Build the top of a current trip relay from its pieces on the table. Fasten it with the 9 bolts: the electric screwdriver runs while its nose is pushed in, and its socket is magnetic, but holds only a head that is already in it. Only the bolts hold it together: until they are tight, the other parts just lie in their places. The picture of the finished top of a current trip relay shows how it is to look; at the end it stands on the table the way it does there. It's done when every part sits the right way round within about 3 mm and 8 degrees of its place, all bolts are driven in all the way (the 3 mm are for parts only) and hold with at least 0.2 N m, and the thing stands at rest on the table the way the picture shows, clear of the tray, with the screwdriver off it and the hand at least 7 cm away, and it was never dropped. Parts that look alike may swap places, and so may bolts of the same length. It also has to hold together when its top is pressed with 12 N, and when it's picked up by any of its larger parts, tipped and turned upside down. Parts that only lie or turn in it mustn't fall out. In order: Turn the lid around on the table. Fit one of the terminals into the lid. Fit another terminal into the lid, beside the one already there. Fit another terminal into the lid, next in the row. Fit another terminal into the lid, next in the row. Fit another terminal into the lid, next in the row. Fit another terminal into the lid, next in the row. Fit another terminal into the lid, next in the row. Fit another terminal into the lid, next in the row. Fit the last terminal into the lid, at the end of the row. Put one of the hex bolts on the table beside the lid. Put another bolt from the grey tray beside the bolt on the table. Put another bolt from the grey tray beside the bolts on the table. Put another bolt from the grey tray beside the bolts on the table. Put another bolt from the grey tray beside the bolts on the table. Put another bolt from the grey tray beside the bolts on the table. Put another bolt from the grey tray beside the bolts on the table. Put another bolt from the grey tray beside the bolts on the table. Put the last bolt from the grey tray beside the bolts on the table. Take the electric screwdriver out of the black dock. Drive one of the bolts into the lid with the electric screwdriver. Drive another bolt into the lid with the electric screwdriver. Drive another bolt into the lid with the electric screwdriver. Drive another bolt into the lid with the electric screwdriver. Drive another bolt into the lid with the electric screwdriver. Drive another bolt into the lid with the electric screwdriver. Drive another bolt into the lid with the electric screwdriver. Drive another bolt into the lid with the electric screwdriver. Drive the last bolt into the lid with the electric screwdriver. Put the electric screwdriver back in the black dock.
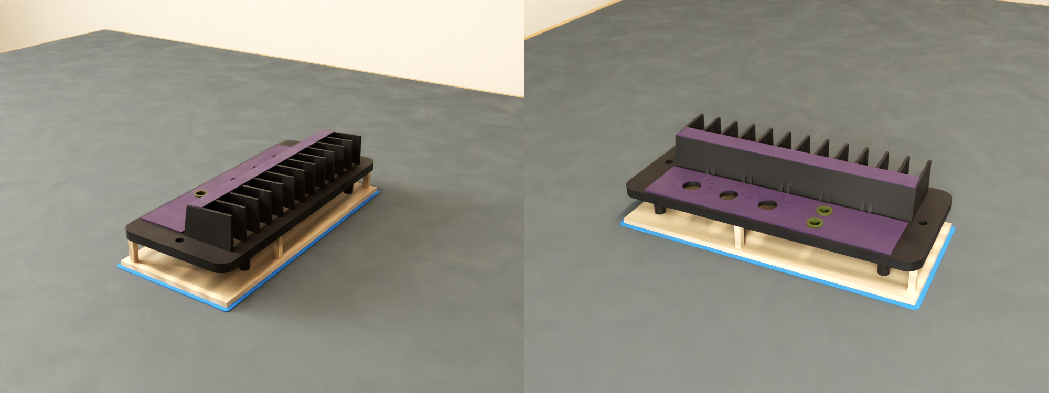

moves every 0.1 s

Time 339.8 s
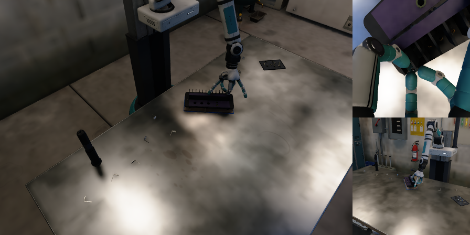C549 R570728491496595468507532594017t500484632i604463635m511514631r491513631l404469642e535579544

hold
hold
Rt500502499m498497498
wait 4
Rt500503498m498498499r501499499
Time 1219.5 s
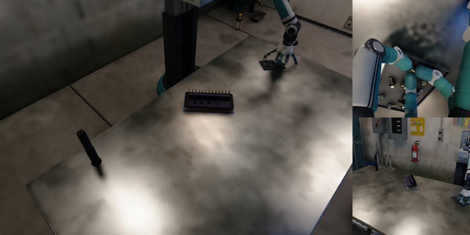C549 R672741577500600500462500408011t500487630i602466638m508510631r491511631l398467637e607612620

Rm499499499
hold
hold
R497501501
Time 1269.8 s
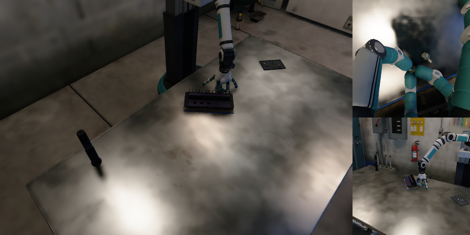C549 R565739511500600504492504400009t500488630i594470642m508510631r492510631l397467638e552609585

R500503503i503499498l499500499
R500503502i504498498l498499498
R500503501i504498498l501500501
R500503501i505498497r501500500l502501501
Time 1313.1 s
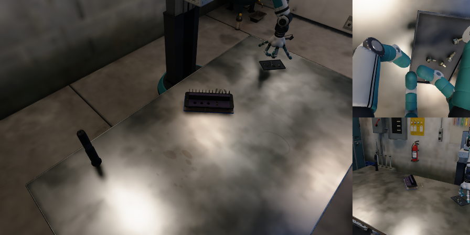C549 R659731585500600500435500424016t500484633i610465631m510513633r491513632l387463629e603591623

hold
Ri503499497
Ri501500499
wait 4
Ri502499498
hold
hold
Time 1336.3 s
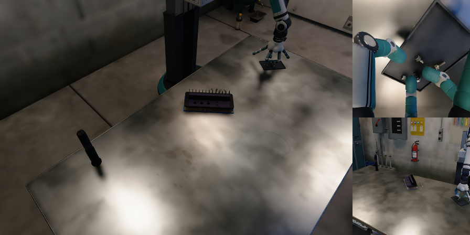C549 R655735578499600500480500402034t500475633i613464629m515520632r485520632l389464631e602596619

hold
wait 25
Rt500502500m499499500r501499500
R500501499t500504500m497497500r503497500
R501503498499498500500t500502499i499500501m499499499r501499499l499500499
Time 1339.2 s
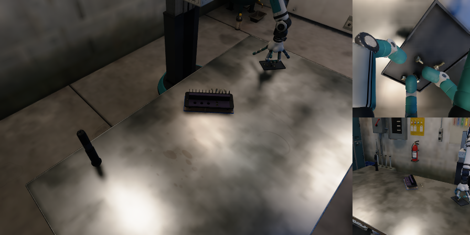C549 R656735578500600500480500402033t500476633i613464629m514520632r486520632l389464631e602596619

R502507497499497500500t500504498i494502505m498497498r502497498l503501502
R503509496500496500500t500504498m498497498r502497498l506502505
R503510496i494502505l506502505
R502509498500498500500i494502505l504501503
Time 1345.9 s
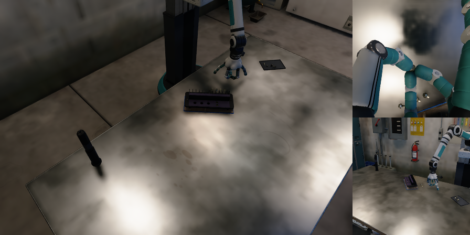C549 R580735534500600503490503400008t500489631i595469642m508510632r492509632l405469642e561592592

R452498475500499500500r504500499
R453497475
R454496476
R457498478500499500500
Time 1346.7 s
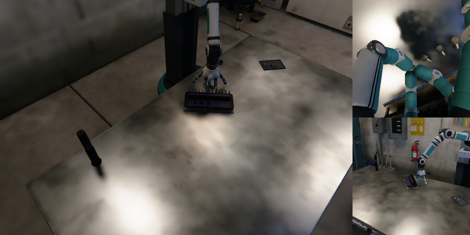C549 R547736514501600504492504400008t500489631i595469642m508510632r492510632l405469642e542603585

R497507495
R500504499m496499498
hold
hold
hold
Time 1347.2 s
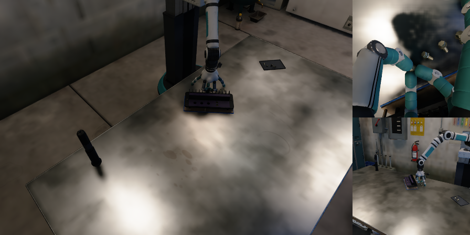C549 R546739512500600504492504400008t500489631i595469642m508510632r492510632l405469642e542606584

hold
R501500501t500499501l501500500
R502502502r503500499l500500499
R502503503i501499499l498499499
R501504502i503499498m499499499r501500499l496499498
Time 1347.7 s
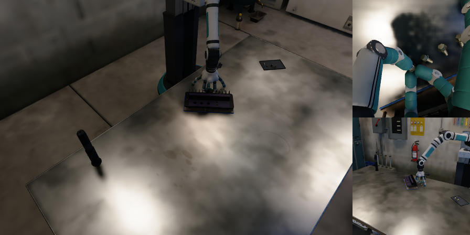C549 R547740513500600503492503400008t500489632i595469642m508510632r492509632l404469641e542606584

R500504501i504499498l496499498
R500504501i504499498l497499498
R500504502i504499498r501500500l496499498
R500504502i503499498l496499498
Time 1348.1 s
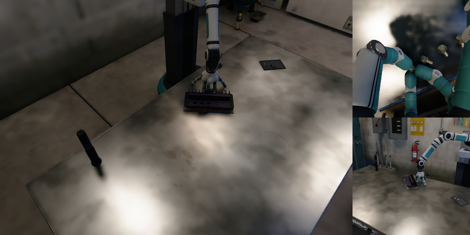C549 R547741513500600504492504400009t500489632i599467640m509510632r492510632l400467639e542607584

R500504502i504499497m499500500r501501500
Rt500497500i505499497m500502500r499503500l496499497
Rt500494501i508498494m502504501r498505501l495499497
Rt500493501i505499497m502505501r497505501l490497492
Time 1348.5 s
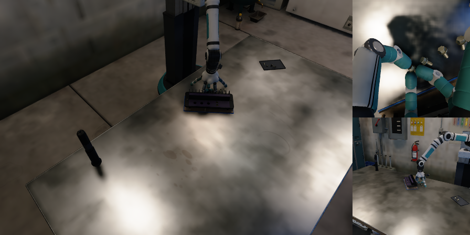C549 R547741513500600504492504400013t500486632i604466637m509511632r491512632l397466637e542608584

Ri506499496l490497492
Rt500498500i506498495l491497492
Ri507498493m501502501l496499496
Ri504499496m502502501l499500499
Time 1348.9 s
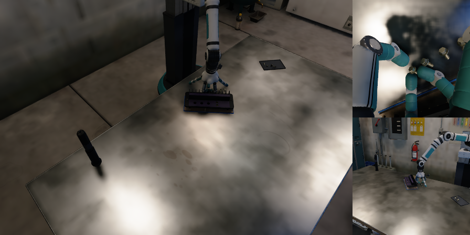C549 R547742513500600504492504400019t500481633i610464632m510514632r490514632l387463629e542608584

Ri504499496m502503501r498502501
Ri502499498
hold
Ri503499497r498502502
Rm501502502
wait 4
Rm501502502
Rr498502502
hold
hold
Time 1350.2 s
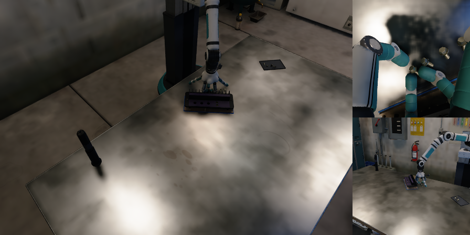C549 R547742513500600503492503400021t500482633i611464631m511515632r489515632l387463629e542608584

hold
Rm501502502r499502502
hold
hold
hold
Rm501502502r499502502
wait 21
R500499500
R500497501
R500492501
R502487503m500501500r500501500
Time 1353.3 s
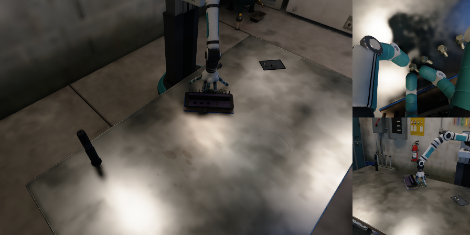C549 R547740513500600503492503400023t500482633i611464631m512516634r488516634l387463629e542607584

R507483506m499499499r501499499
R515483510500490500500
R525487515500470500500
R534492519500458499500t500498500m501501499r499501499
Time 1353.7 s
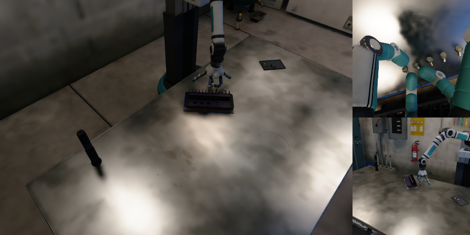C549 R555734518500600503520503402022t500481632i611464631m511516633r489516633l387463629e545599586

R541496523500458499500m501501499r499501499
R545498525499462499500
R549500526499463499500
R550501526500463499500
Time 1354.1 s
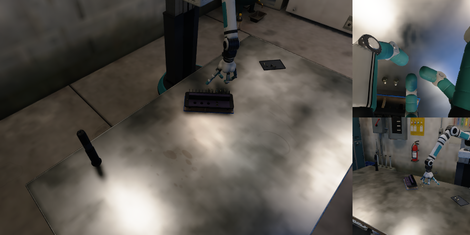C549 R574734528499600502570502429025t500480633i612464631m512517632r488517632l387463629e556594590

R549501526500463499500
R548500526500464499500t500498500m501501500r499501500
R547500524500464499500
R546499523500464499500
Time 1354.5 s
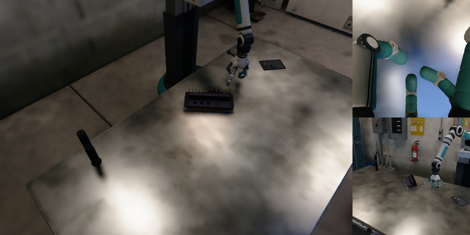C549 R592734537499600502595501469027t500478633i612464631m512517632r488517632l387463629e568592595

R547499523500463499500m501501500r499501500
R549499524500463499500t500497500m502503500r498503500
R549500525500464499500
R547500525500464499500
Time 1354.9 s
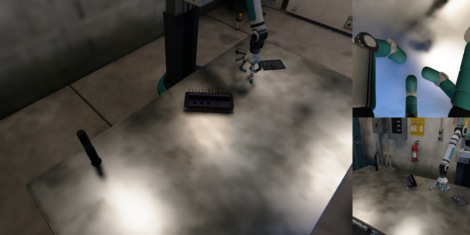C549 R613734548499600501597500523032t500476633i612464630m514519632r486519632l387463629e580592601

R546500523500463499500
R547500522500463499500
R546501522500464499500
R544502522500465499500
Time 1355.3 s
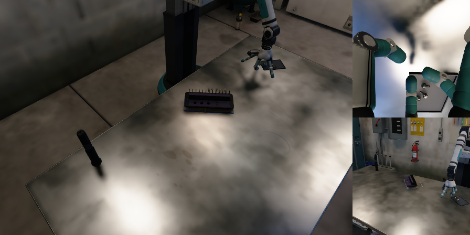C549 R635735559499600501566500575034t500475633i612464630m515520633r485520633l387463629e590594607

R542501521499467499500
R537499517499473499500
R526499513500481499500
R514500507500489499500
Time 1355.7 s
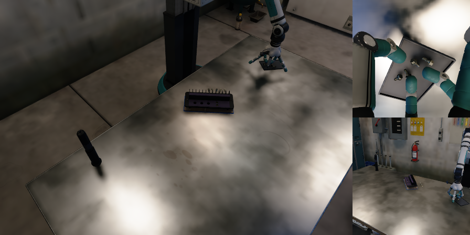C549 R649736566500600500536500593034t500475633i612464630m515520633r485520633l387463629e598598613

R505499503
hold
R499499500
R499499499500500500500
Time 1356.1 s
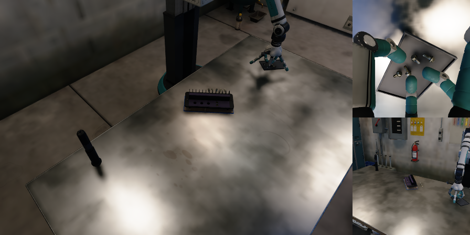C549 R650736566500600500534500594034t500475633i612464630m515520633r485520633l387463629e599598613

hold
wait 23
Rt500502500i501499499m500499500r500499500
R498501501t500505500m498496500r502496500
R498503501501501500500t500502499m499498499r501498499l501500501
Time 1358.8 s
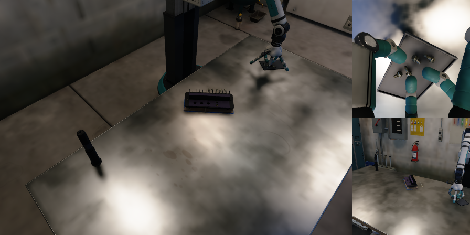C549 R650736566500600500534500594032t500477633i612464630m514519633r486520633l387463629e599598613

R497506502501502500500t500504498i497501502m498497498r502497498l505502505
R496507502500503500500t500503498i494502505m498497498r502497498l506502505
R497508502i494502505l506502505
R498509501500501500500t500502499i494502505l506502505
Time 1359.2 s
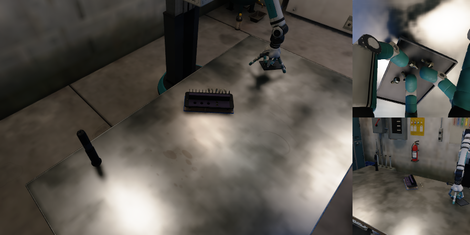C549 R649739567500600500537500593024t500481631i607465634m512516631r488516631l393465634e599600613

R499508500i494502505m499499500r501499500l506502505
R499505499t500501500i494502505l506502505
R499502500t500501500i494502504l506502505
Rt500501500m499499500r501499500l504501503
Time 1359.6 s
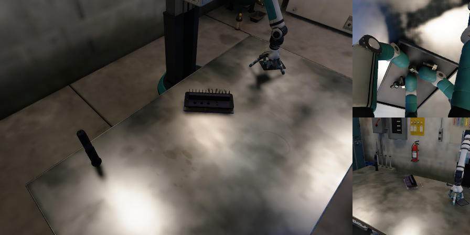C549 R649741567500600500538500593021t500482630i605466637m511515631r489515631l395466637e599602613

Rt500501500i496501503
Ri494502504
Rt500501500
Rt500501500i495501503m499499500r501499500
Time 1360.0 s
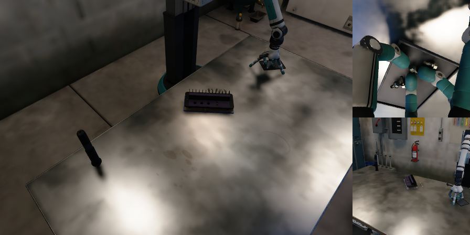C549 R649741567500600500538500593019t500483630i605466636m511514631r489514631l396467637e599602613

Rt500501500i494502504
Rt500501500
Rt500501500m499499500
Rt500501500r501499500
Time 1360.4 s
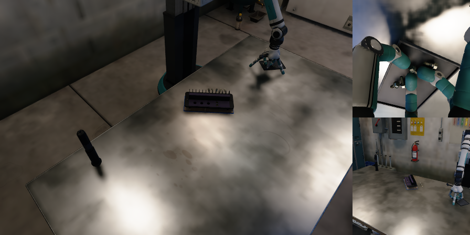C549 R649741567500600500538500593017t500484630i605467636m510513631r490513631l396467637e599602613

Rt500501500
Rt500501500
Rt500501500m499499500
Rt500501500r501499500
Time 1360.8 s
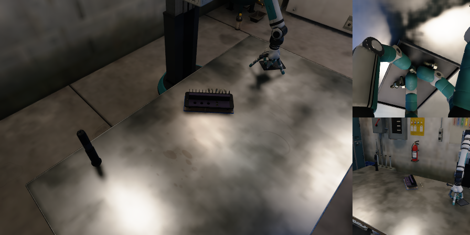C549 R649741567500600500537500593015t500485630i605467636m509513631r491513631l396467637e599602613

hold
Rt500501500
hold
Rm499499500l502500502
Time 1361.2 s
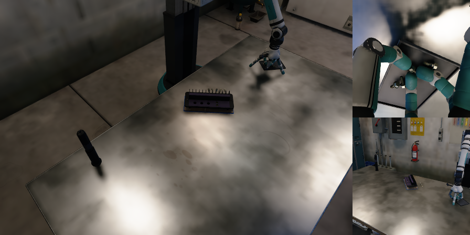C549 R649741567500600500537500593013t500486630i605467636m509512631r491512631l396467637e599602613

Rl502500501
Rr501499500
hold
Rl505501504
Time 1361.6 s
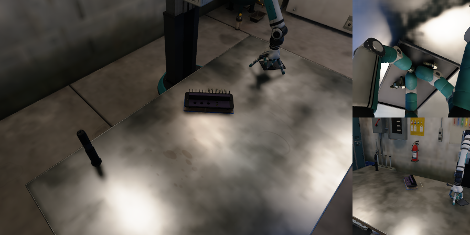C549 R649741567500600500537500593012t500487630i605467636m509511631r491512631l395466636e599602613

Rt500501501l506502504
Rl505501504
Rt500501500l503501502
Rm499499499r501499499l504501503
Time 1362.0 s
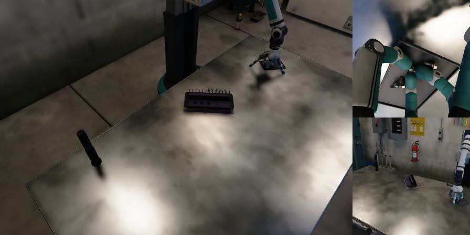C549 R649741567500600500537500593011t500487631i604467636m509511631r491511631l395466636e599602613

Rt500501499l502500501
Rt500501500l501500501
R498502501
hold
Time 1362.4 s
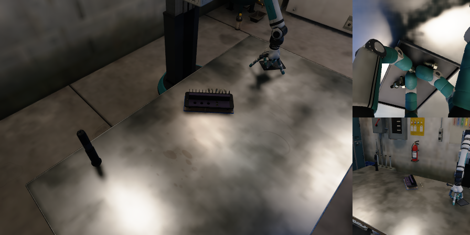C549 R649741567500600500537500593011t500488631i604467636m509511631r492511631l396466637e599602613

R498501500r501499500
R498500500m498499500
Ri494501504
R499500501i494501504
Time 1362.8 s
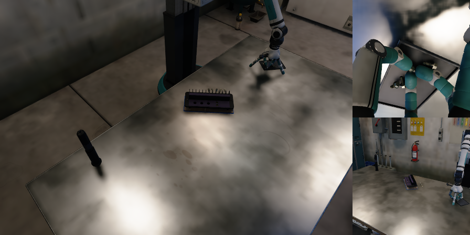C549 R649741567500600500537500593010t500488631i604467637m508511631r491511631l395467636e599602613

Rt500501499m498498499r502499499
hold
R499499500
R498497500t500501500
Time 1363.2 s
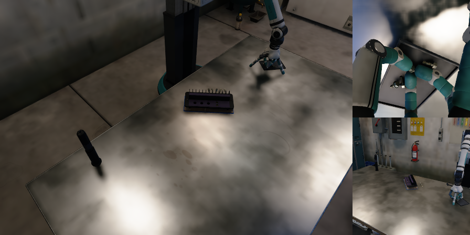C549 R649741567499600500537500593009t500488630i602467638m508510631r492510631l395466637e599602613

R499495500
R499493500r502499499
R499490500i497501501
R499488501i498501501
